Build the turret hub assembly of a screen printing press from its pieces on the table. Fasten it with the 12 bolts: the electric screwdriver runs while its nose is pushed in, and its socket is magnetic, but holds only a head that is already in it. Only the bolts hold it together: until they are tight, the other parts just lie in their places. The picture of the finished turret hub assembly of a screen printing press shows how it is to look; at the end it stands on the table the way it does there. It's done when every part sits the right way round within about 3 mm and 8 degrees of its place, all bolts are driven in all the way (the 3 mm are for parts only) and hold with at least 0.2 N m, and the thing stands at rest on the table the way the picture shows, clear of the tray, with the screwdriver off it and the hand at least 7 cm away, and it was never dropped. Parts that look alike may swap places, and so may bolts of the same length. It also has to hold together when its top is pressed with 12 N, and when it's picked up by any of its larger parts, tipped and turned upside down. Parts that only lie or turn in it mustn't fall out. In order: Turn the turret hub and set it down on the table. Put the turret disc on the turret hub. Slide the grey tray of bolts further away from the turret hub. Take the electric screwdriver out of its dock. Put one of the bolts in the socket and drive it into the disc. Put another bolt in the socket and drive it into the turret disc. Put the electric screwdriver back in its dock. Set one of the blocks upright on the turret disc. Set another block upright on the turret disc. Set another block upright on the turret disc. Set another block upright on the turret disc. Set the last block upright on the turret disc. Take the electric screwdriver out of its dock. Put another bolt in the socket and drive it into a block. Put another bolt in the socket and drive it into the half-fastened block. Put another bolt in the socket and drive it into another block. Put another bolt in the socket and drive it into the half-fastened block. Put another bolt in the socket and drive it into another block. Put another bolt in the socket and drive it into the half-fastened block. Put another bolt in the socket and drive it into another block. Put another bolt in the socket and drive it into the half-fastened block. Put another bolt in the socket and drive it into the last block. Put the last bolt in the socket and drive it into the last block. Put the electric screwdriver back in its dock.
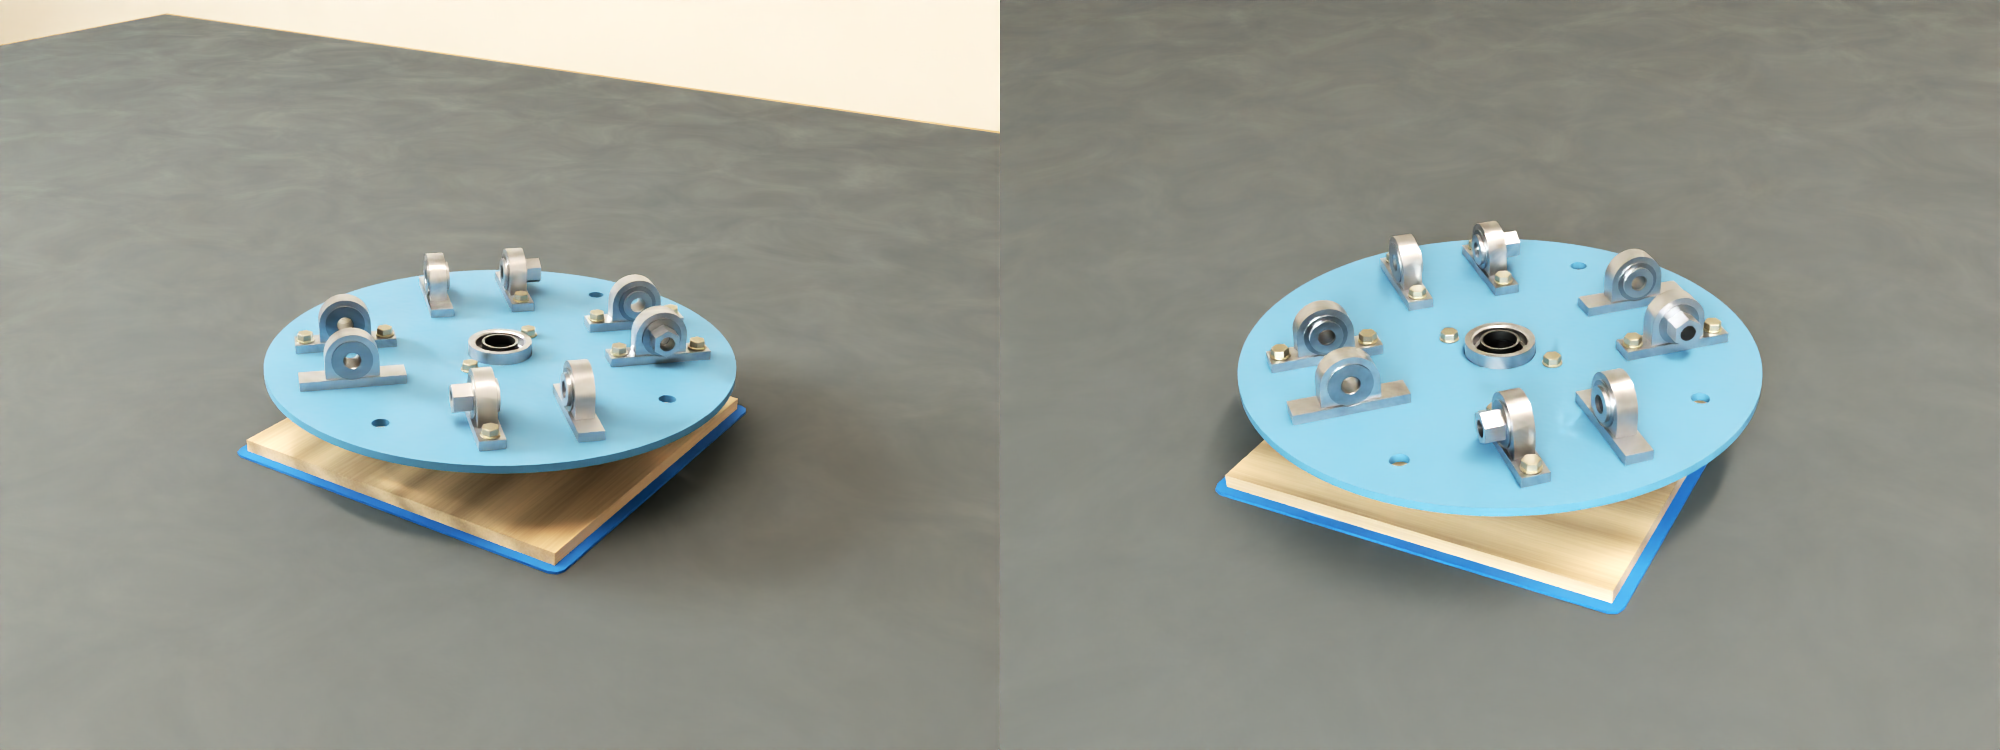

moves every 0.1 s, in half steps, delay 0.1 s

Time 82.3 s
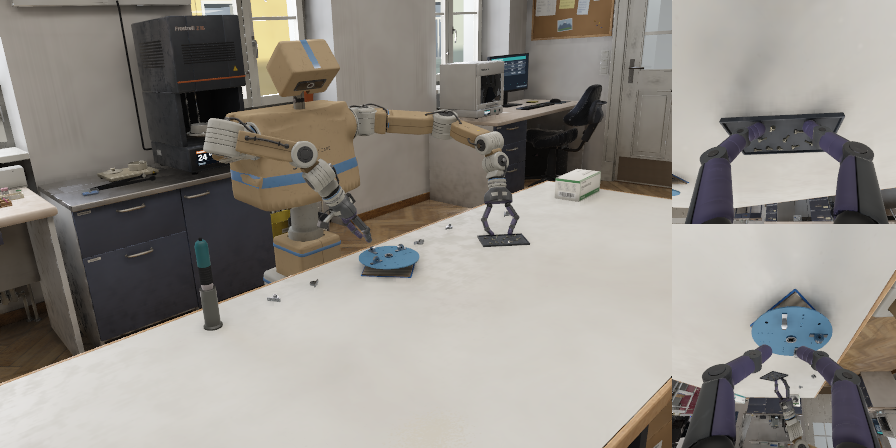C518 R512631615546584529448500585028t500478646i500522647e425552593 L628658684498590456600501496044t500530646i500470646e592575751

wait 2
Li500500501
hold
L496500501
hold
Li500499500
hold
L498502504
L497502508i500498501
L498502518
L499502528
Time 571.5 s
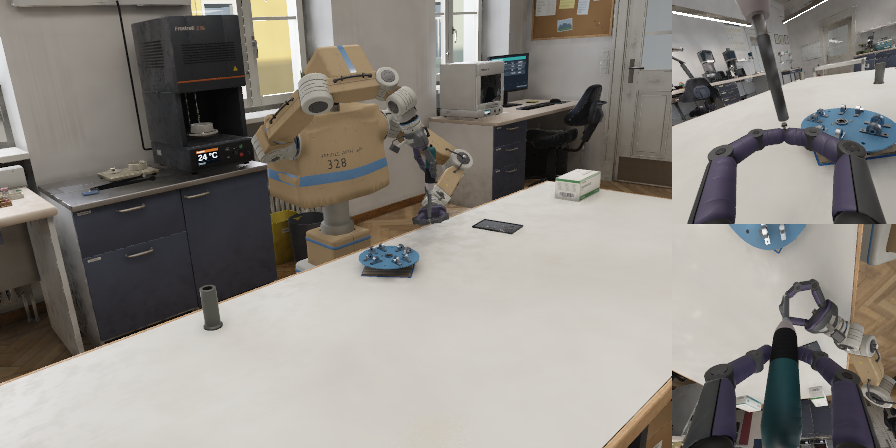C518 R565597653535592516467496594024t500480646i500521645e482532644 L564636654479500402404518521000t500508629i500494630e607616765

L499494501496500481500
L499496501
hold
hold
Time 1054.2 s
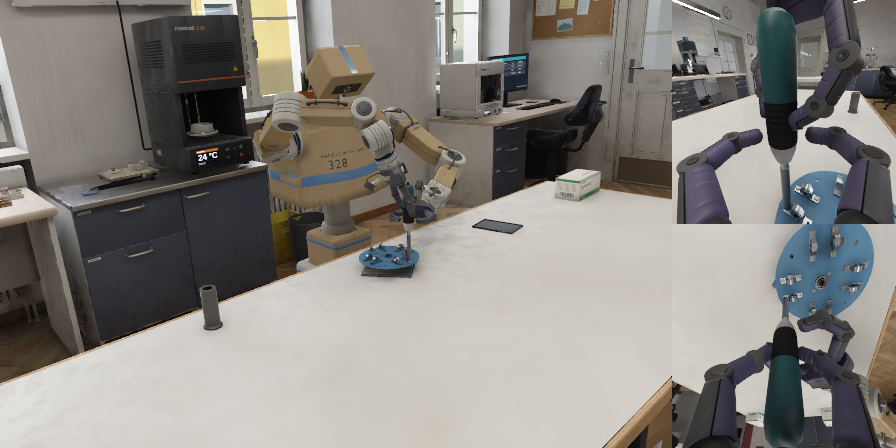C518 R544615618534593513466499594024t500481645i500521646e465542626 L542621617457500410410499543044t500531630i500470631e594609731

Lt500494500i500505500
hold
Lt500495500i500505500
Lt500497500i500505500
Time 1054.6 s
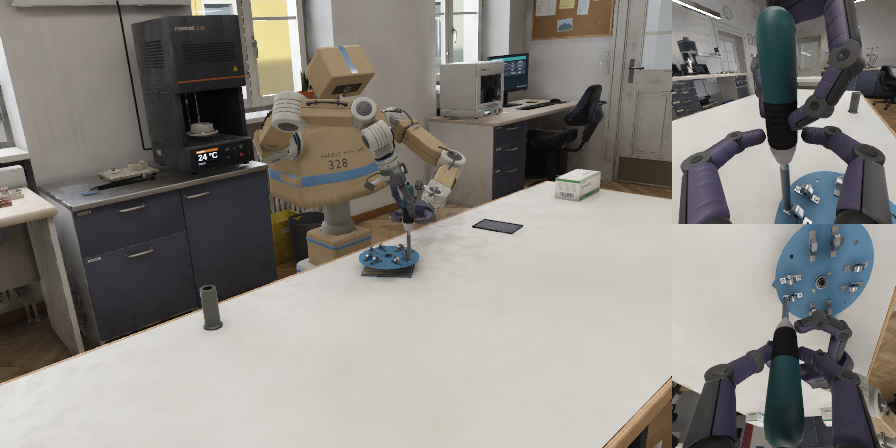C518 R544615618534593513466499594024t500481645i500521646e465542626 L542621617458500409409499542035t500525630i500474631e594609731

Lt500498500i500505500
Lt500498500i500505500
Lt500501499i500503498
R500496503 Lt500495497i500512494
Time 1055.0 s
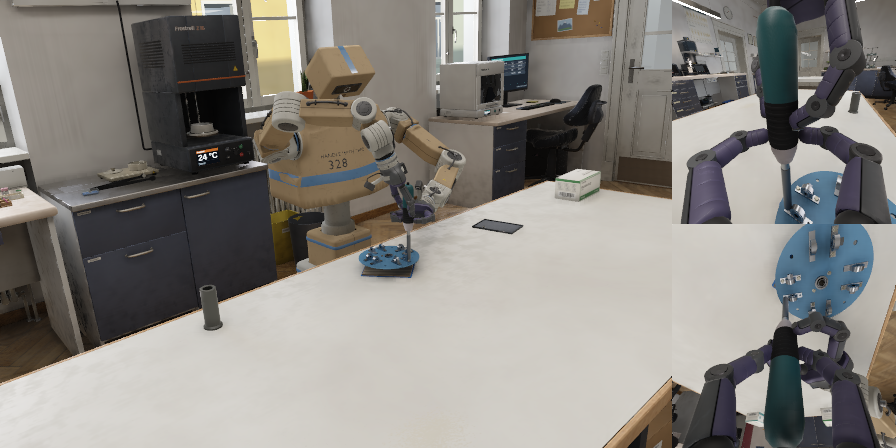C518 R544615618534593513466499594024t500481645i500521646e465542626 L542621617458500409409499542029t500523630i500478631e594609731

Lt500489494i500521488
Lt500485492i500525484
Li500524485
Lt500484493i500526485
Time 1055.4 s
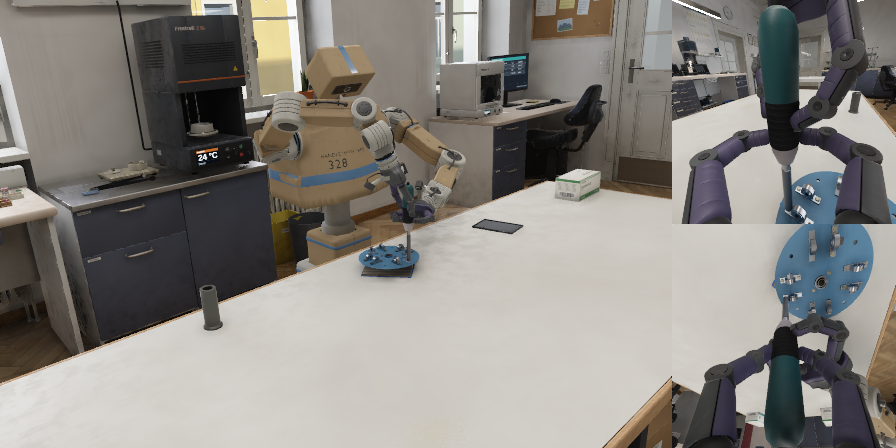C518 R544616618534593513466499594024t500481645i500521646e465542626 L542621617458500409409499542025t500521628i500480629e593609731

hold
hold
Lt500485492
Li500527484
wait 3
R498500504 L498500504
R498502504 L498502504
R499502501 L500502503
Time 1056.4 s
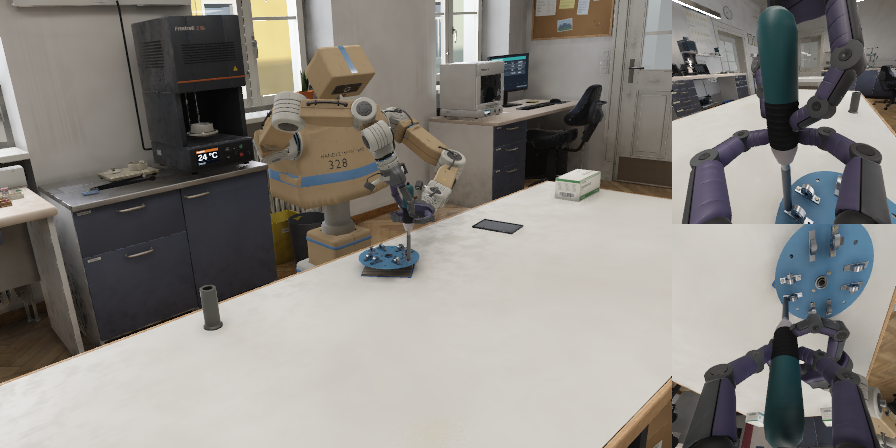C518 R544616618534593513466499594024t500481645i500521646e465542626 L542622617458500409409499542024t500520629i500480630e593609731

R499504501 L500504503
L500504503
hold
hold
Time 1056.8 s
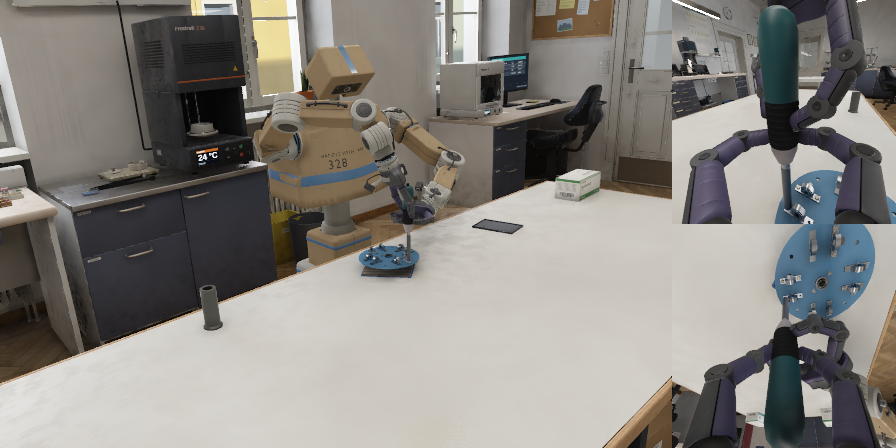C518 R544616618534593513466499594024t500481645i500521645e465542626 L542622617457500410410499543024t500520629i500480630e593610731

R500500503
Le487532512
R500502503 L500502503
hold
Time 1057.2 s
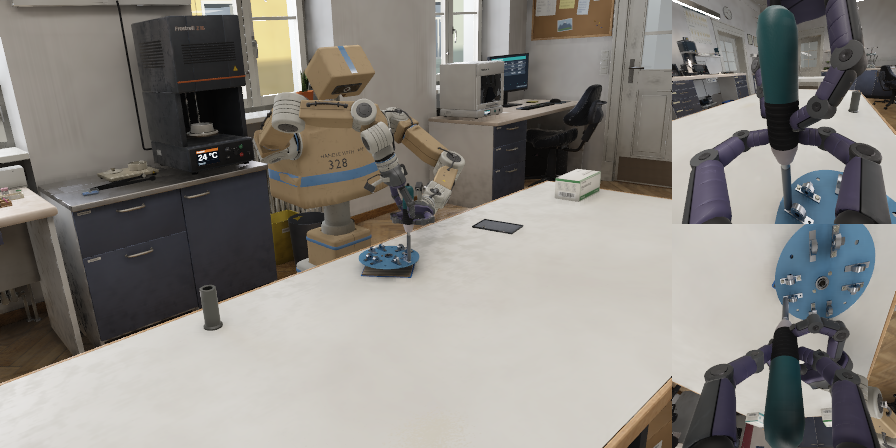C518 R544617618534593513466499594024t500481645i500521645e465542626 L542622617458500409409499542024t500520629i500480630e592612732

L498502504
hold
L498504504
hold
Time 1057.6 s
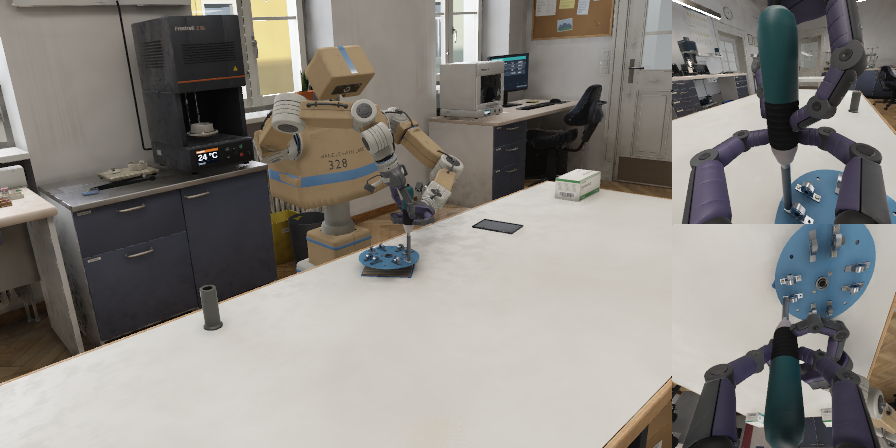C518 R544617618534593513466499594024t500481645i500521645e465543626 L542623617458500409409499542024t500520629i500480630e591614732

R499500501
R499502501
L500504503
hold
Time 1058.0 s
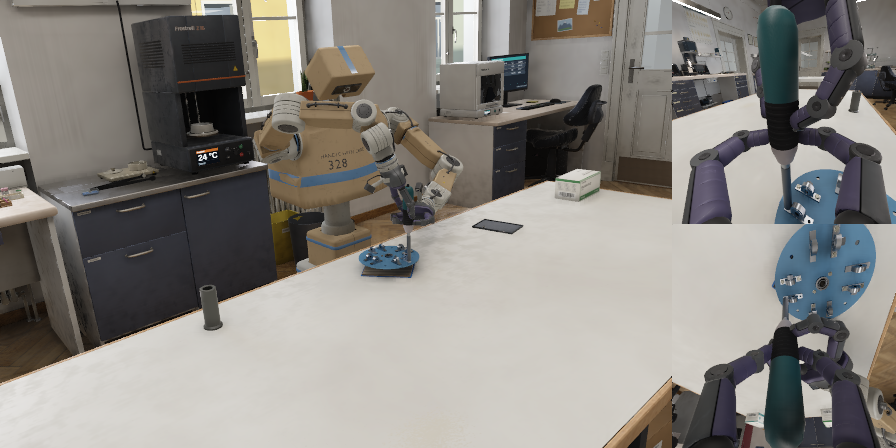C518 R544617618534593513466499594024t500481645i500521645e465543626 L542623617458500409409499542024t500520629i500480630e591614732

hold
hold
L498504504
hold
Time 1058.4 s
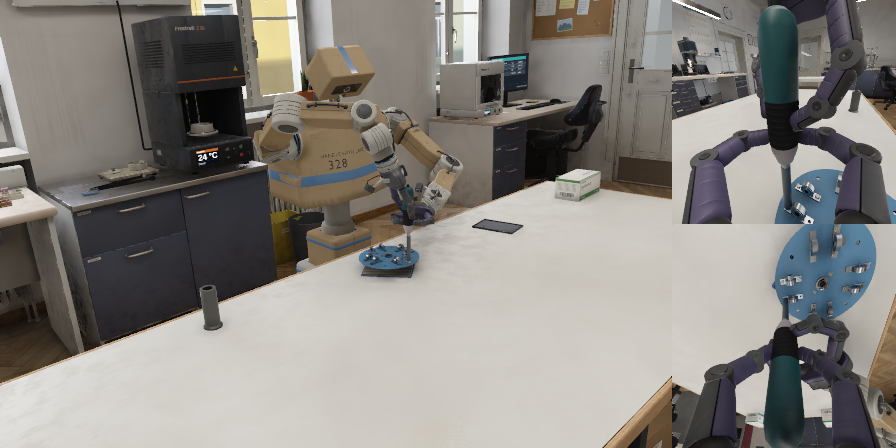C518 R544617618534593513466499594024t500481645i500521645e465543626 L542623617458500409409499542024t500521629i500480630e591614732

R500500503
R500502503
hold
L500504503
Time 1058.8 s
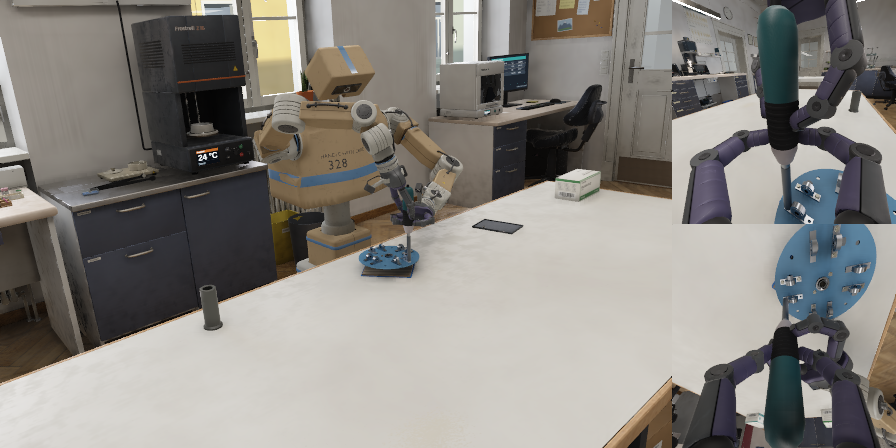C518 R544617618534593513466499594024t500481645i500521645e465543626 L542623617458500409409499542024t500520629i500480630e591614732

hold
hold
hold
hold
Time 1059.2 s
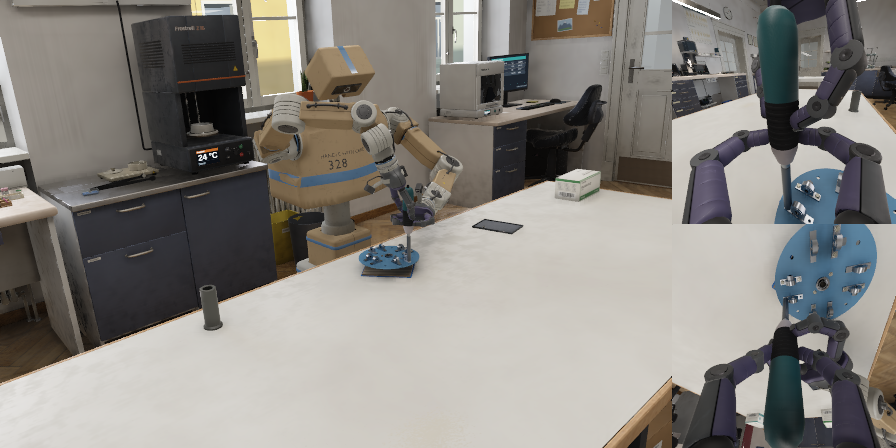C518 R544618618534593513466499594024t500481645i500521645e465543626 L542624617457500409409499543024t500521629i500480630e591614732

L498504504
R500500503
hold
R500500503
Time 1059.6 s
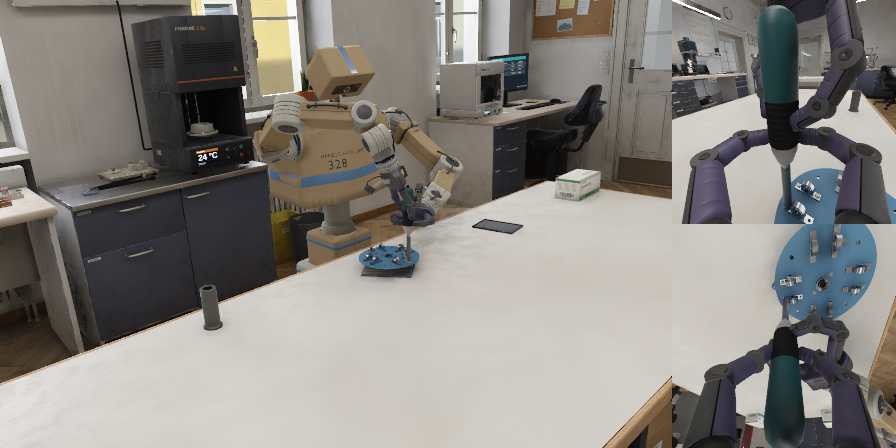C518 R544618618534593513466499594024t500481645i500521645e465543626 L542624617458500409409499542024t500520629i500480630e591614732

hold
R500500503 L498504504t500484491i500526485
hold
hold
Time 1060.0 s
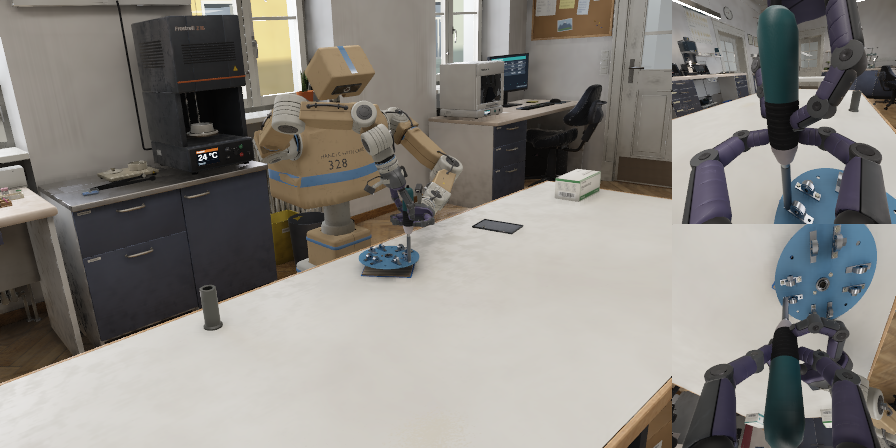C518 R544618618534593513466500594024t500481645i500521645e465543626 L542624617458500409409499542024t500521629i500480630e591614732

R500500503
hold
L500504503
hold
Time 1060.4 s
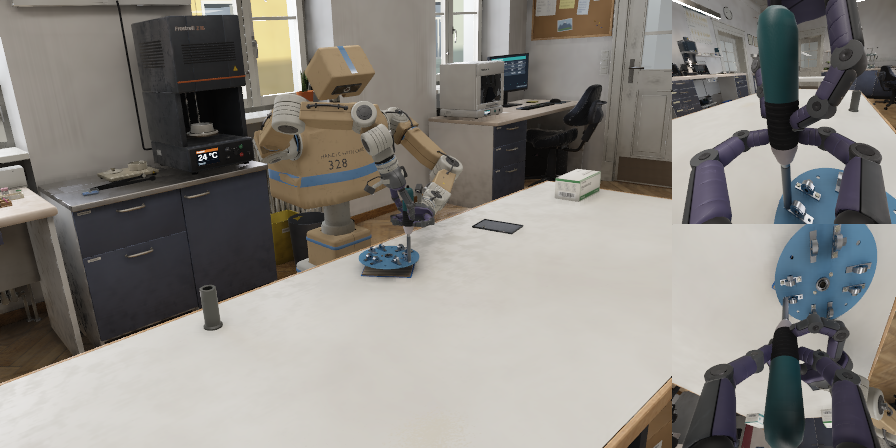C518 R544618618534593513466500594024t500481645i500521645e465543626 L542624617458500409409499542024t500521629i500480630e591614732

hold
R500500503
Lt500491496i500516493
Lt500499500i500502500
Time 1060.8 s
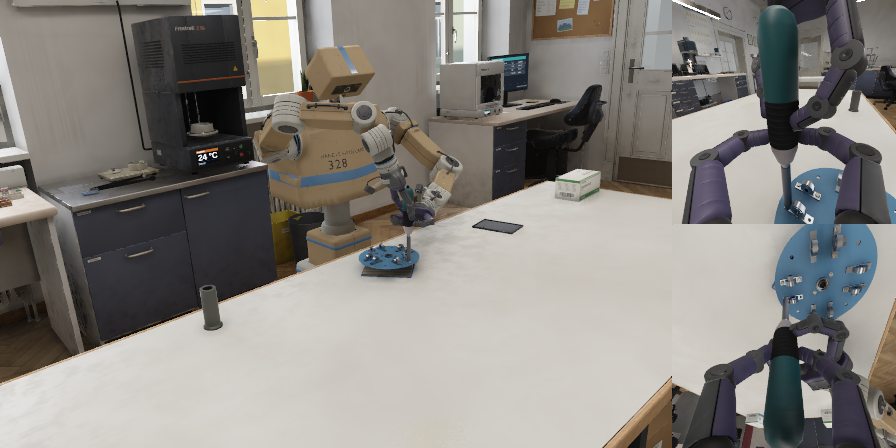C518 R544618618534593513466500594024t500481645i500521645e465543626 L542624617457500409409499543024t500521629i500480630e591614732

Lt500502500i500499500
Lt500504500i500497500
Lt500508500i500492499
Lt500509500i500492499
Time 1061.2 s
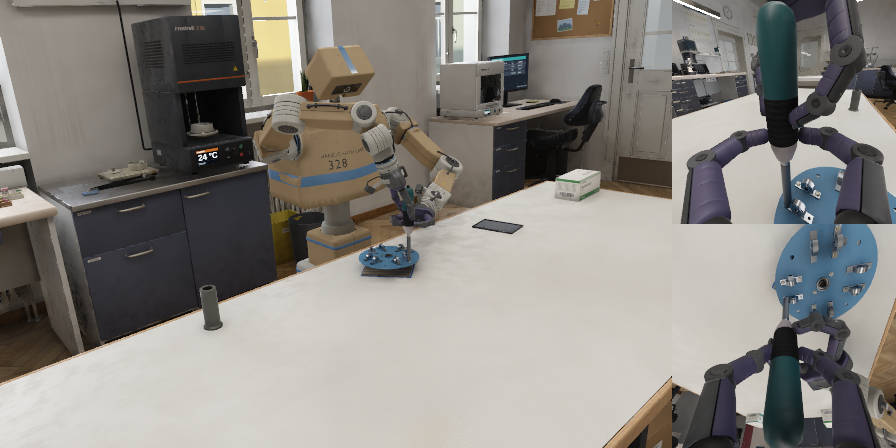C518 R544618618535593513466500594024t500481645i500521645e465543626 L542625617458500409409499542030t500523629i500477631e591614732

Lt500505501i500493500
Li500498500
R498500504
R498496504
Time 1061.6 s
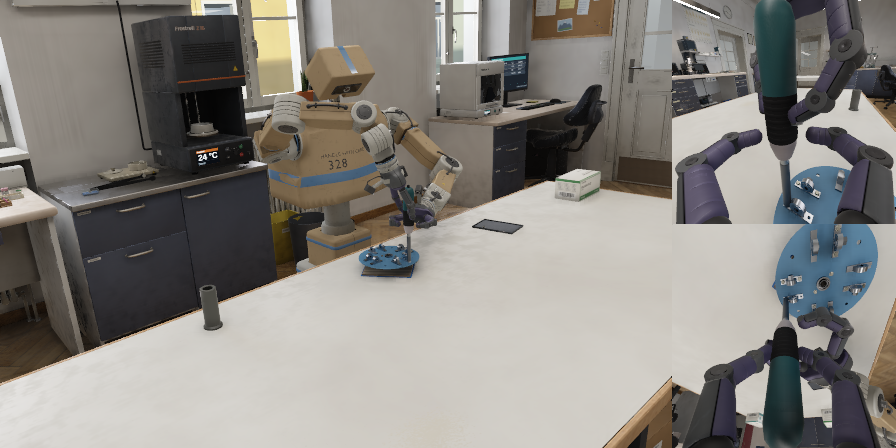C518 R544618618535593513466500594024t500480645i500521645e465543626 L542625617458500409409499542045t500531630i500469630e591615732

R498494504
R498490504
R498490504
hold
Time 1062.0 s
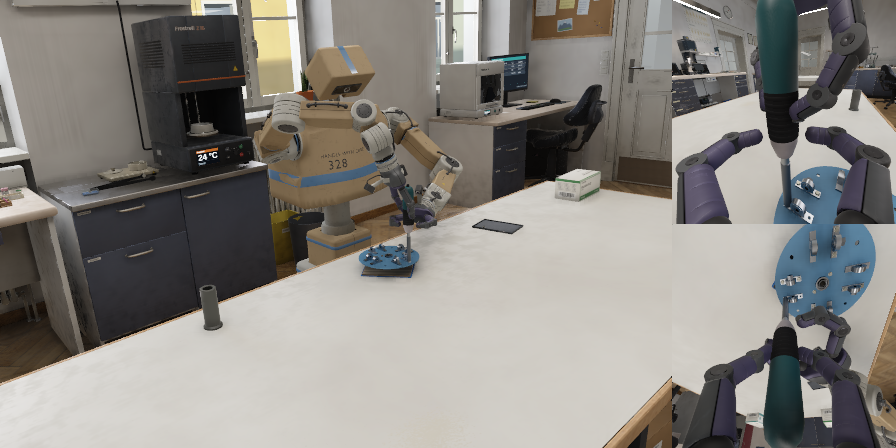C518 R544617618534593513466499594024t500480646i500521645e465542626 L542625617458500409409499542044t500531630i500470630e591615732

hold
hold
R500492503
hold
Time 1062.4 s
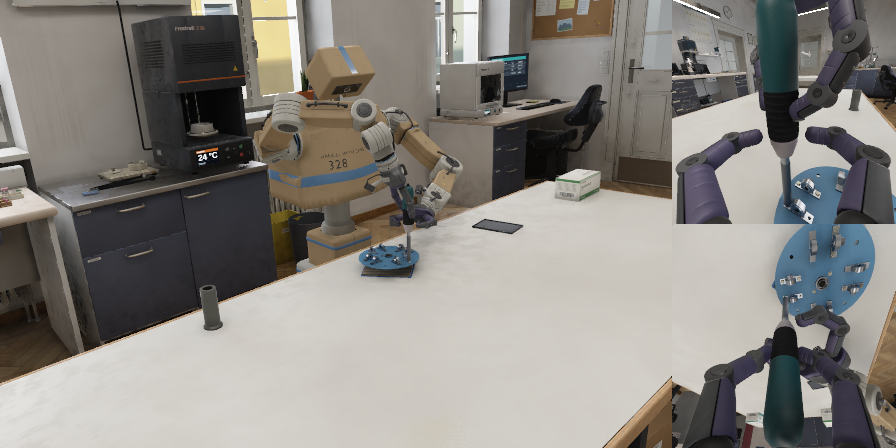C518 R544616618534593513466500594024t500480646i500521645e465542626 L542625617458500409409499542044t500531630i500470630e591614733

L500498503
hold
Ri500460477
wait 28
L502498511
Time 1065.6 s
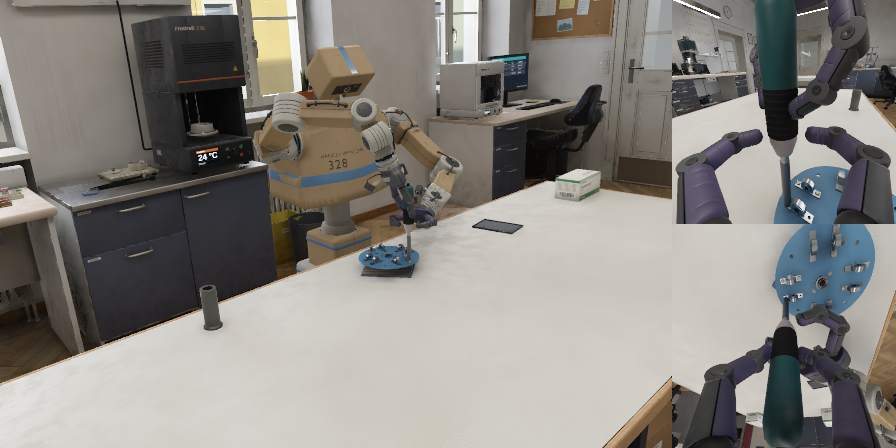C518 R544616618534593513466499594024t500480646i500521645e465542626 L542625617458500409409499542044t500531630i500470630e591615733

Rt500528486 L513498532
L526500552500500494500t500493500i500505501
L540504567499502479500
L550510574499506460500i500505500e567462555
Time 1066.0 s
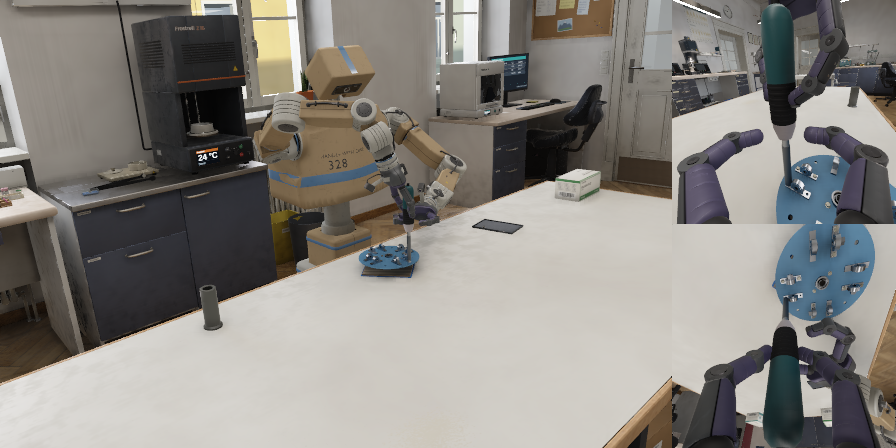C518 R544616618534593513466499594024t500480646i500521645e465542626 L546626624458502409409502542039t500527630i500472631e595615738

L552510571498510439500t500497500i500505500
L554508564499512425500i500505500
L554510562500516418500t500501500i500505500
L554510559500522418500t500504500i500505500
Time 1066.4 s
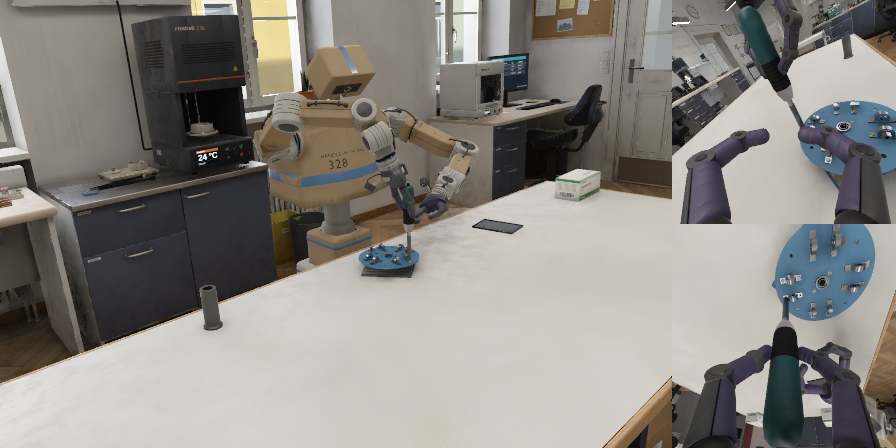C518 R544616618534593513466499594024t500480646i500521645e465542626 L557629639458521412423543547028t500523630i500478631e610604750

L556508560500528418500i500505500e539412527
L556508560502532419500i500505500
L556508560503536424500i500505500
L556508560504540425500i500505500
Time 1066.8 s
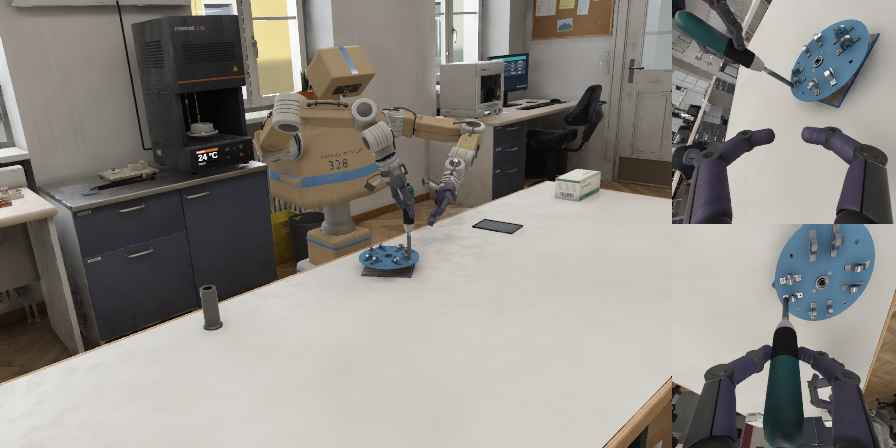C518 R544616618534593513466499594024t500480646i500521645e465542626 L569633652461546420470576558027t500527630i500484631e618587757

L553510560507544428500i500505500
L552512559508548430500i500505500e503432506
L553512557508552432500i500505500
L556512557510556437500i500505500
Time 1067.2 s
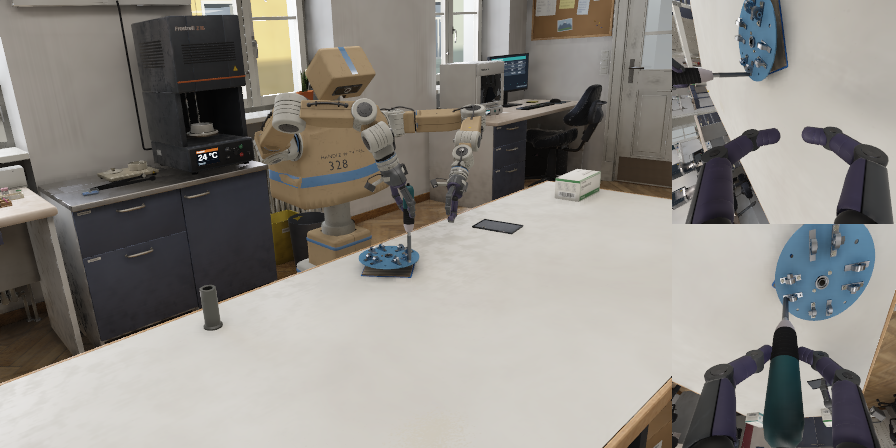C518 R544616618534593513466499594024t500480646i500521645e465543626 L581636665467568434531574560021t500527630i500489631e620573762

L554510559512560440500i500505500
L552510559515562443500t500494499i500502498e491446487
L552510559515564445500t500488497i500509494
L552512559516568450500t500482492i500517487
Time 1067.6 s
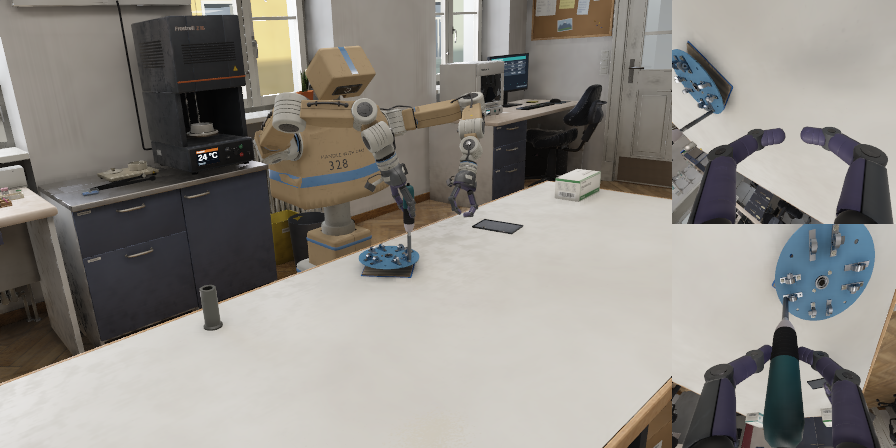C518 R544616618534593513466499594024t500480646i500521645e465542626 L594640679476585453580545539013t500523630i500494630e620562763

L550514557519570455500t500481490i500522482e481458471
L553510554521572458500t500486493i500518488
L554508556524572464500e483478467
L552508556525570468500t500487494i500519486e490496468
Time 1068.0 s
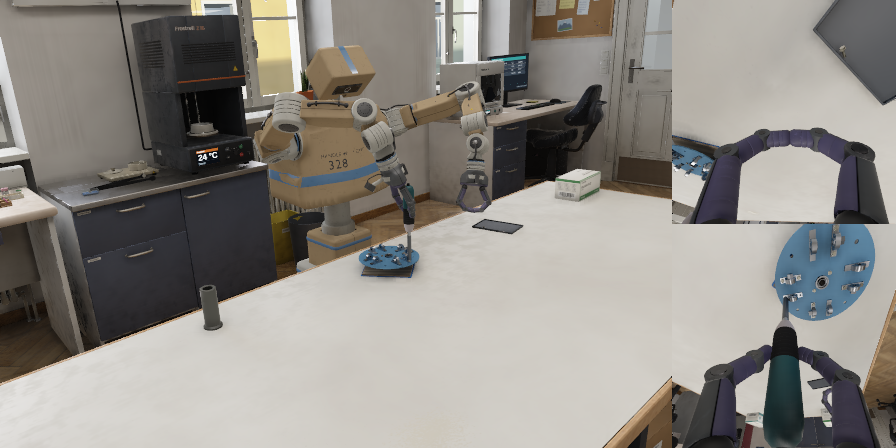C518 R544616618534593513466499594024t500480646i500521645e465542626 L606643691486596475599513494000t500512626i500501627e617553759

L545508551524566475500t500486493
L536512545522558480500t500485492e491502470
L528524536518546484500i500519484
L519532526513532488500i500519483e498524477
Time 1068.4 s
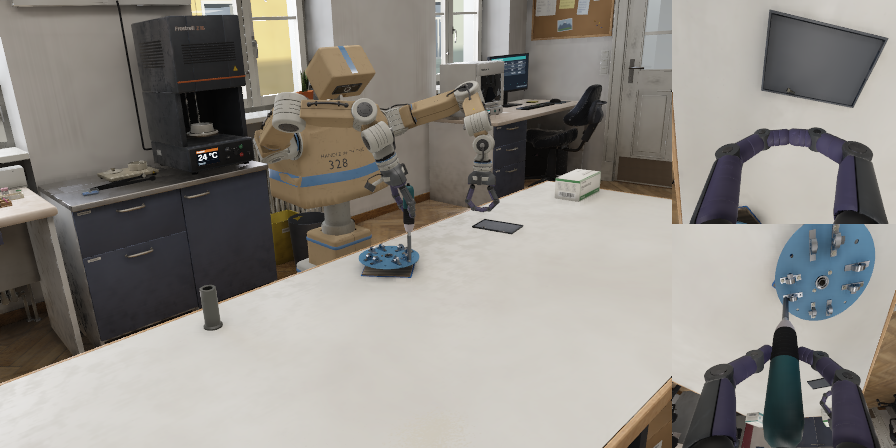C518 R544616618534593513466499594024t500480646i500521645e465542626 L616646702495600495587502451000t500511628i500501628e615553755

L508536514
L503536506502504496500e506536489
L500526503
L499516501
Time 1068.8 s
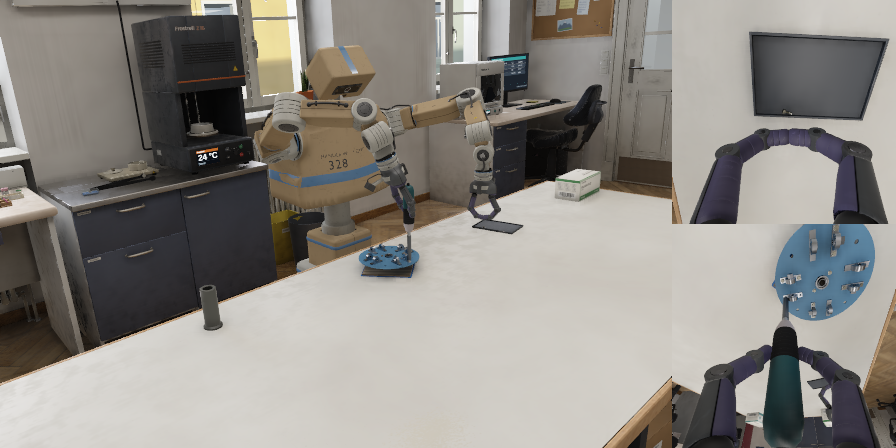C518 R544616618534593513466500594024t500480646i500521645e465542626 L618654704499600499582501443000t500511628i500501628e616558752

hold
L497498500500500500500
hold
hold
hold
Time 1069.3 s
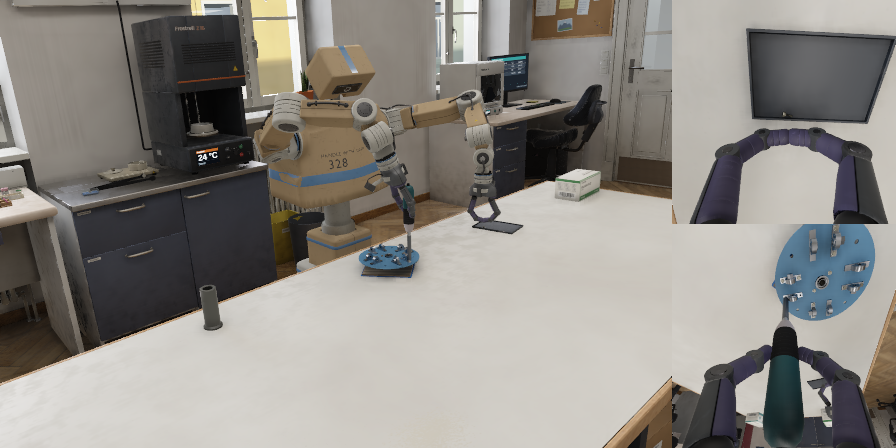C518 R544616618534593513466499594024t500480646i500521645e465542626 L618656704499600499582501443000t500511628i500501628e616560752

hold
hold
hold
Ri500460478
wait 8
L500504503t500489493i500516487
L500514503t500491495i500512490
L500518503t500493497i500510493
L500516503t500494497i500508494
